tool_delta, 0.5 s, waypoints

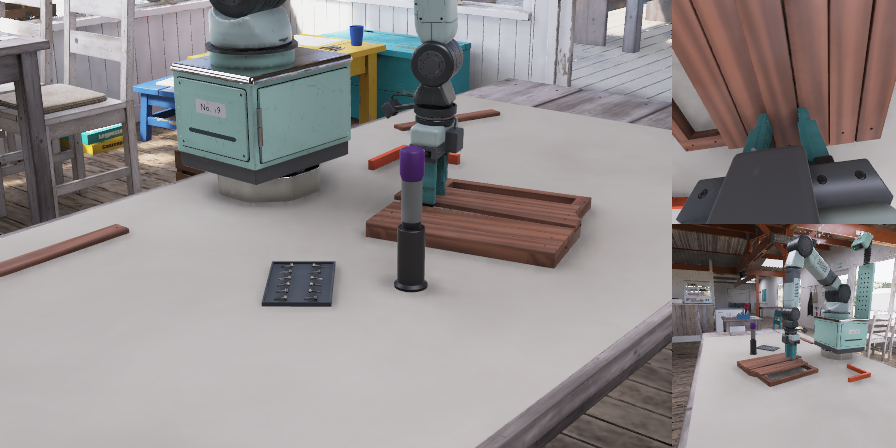R 153 538 1614, -2 100 1, -46 1 -89, 34. Camera 583, -1 34 94, 100 1 0

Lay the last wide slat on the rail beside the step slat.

R501501505500500500490
